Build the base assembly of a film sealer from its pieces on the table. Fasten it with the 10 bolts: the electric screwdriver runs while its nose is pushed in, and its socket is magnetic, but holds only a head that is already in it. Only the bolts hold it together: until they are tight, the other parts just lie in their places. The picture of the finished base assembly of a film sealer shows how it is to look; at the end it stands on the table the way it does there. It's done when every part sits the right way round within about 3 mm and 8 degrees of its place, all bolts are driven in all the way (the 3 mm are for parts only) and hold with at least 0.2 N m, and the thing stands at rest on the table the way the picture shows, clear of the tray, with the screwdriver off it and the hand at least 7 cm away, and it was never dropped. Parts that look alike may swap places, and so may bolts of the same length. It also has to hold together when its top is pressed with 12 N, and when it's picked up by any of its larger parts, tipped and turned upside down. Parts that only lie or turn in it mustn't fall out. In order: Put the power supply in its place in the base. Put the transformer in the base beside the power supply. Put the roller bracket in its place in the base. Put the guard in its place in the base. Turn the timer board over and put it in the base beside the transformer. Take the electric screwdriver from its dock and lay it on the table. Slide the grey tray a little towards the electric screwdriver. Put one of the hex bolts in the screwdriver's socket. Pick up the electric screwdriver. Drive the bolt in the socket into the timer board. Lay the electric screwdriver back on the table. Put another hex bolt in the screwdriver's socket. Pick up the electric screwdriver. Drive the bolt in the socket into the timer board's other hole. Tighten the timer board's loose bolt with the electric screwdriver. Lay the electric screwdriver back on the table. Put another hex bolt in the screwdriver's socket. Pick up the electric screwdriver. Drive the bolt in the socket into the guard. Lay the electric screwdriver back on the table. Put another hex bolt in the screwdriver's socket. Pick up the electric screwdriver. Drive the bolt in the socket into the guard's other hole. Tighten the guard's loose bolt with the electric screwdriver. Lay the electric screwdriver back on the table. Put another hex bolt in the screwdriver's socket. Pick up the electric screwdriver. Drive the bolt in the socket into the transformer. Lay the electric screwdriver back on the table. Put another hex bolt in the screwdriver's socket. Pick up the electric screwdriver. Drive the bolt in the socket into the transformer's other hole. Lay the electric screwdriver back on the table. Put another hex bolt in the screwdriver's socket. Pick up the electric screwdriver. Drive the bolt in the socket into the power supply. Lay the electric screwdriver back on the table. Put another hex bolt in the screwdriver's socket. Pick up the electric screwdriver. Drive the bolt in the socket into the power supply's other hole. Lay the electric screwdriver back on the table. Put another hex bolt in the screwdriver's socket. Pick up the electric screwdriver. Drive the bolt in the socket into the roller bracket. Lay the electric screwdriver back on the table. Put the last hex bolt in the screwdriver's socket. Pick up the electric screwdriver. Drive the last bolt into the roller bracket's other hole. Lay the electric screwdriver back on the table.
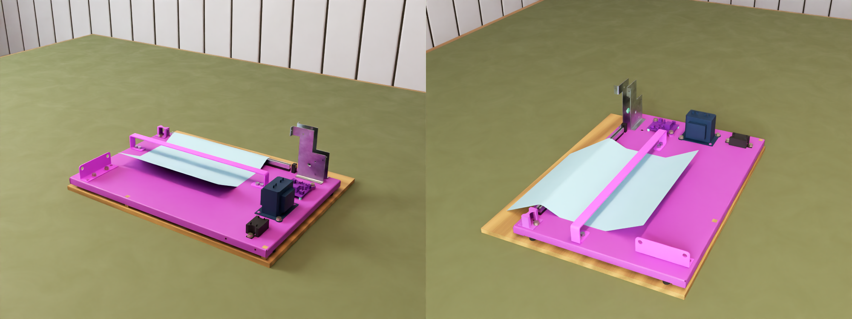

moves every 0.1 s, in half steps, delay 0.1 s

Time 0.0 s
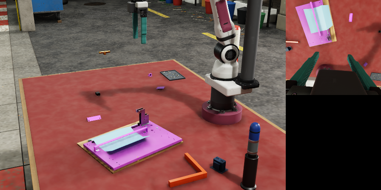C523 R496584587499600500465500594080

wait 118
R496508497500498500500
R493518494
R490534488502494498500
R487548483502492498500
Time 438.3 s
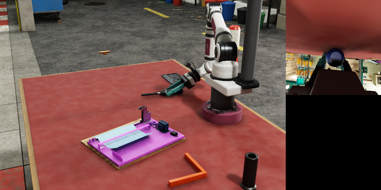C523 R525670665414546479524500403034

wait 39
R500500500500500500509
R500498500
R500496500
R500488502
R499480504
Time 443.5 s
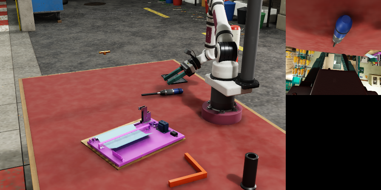C523 R525654668416548474533506406042

R498488540526456501500
R499496547530450502496
R500502549532448503500
R502506549532448503496
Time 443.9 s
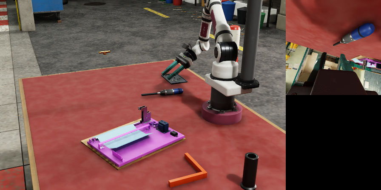C523 R525651677428554458562524425038

R504506550532448503500
R504508550534448503495
R504510552534448503500
R503512554534448503496
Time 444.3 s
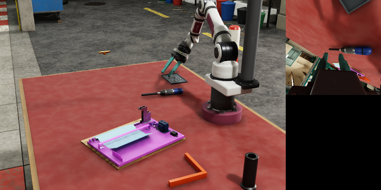C523 R526653687446565447584539462029

R504512552534448503500
R506514552535446501495
R504516552535446501500
R504516552534448503496
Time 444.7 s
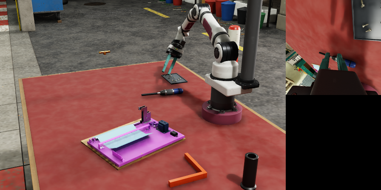C523 R527655699467578447590543507020

R506516550534448503500
R510516551534446503496
R509514553534446503500
R508514553534446503497
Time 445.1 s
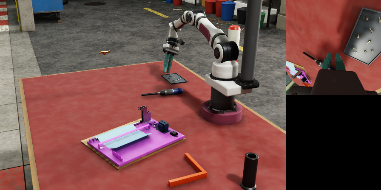C523 R529659711486590459575536555012

R509516553535446501500
R511518553535446501500
R512520551534446503500
R514522550534446503500
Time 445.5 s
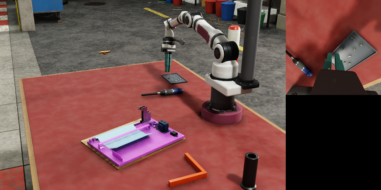C523 R531662721497597476551522583008

R513522544530452502500
R509522537524460501500
R506522530518472500500
R504520521514480501500
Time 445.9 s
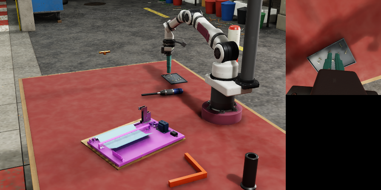C523 R534667730501600497519503598008

R502516511508488502500
R501510504504496501500
R500506500
hold
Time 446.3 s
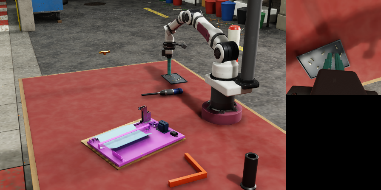C523 R534669732500600500514500599008

hold
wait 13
R500502500
R498508500
R498512500
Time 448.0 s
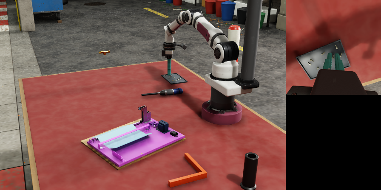C523 R534670731500600500514500599008

R500510502
R502508502
hold
R500504500
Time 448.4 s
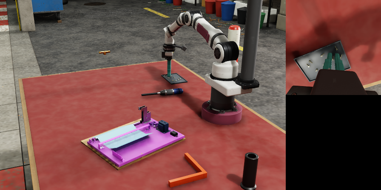C523 R534672732500600500514500599008

hold
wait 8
R500502498
hold
hold
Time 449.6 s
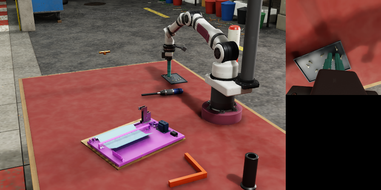C523 R534672731500600500514500599008

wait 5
R500500500500500500497
hold
hold
hold
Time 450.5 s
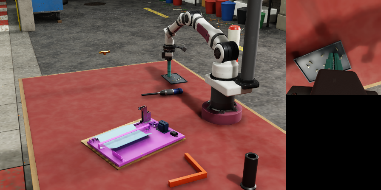C523 R534672731500600500514500599003

hold
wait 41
R500500500500500500497
R500496500
R500492500
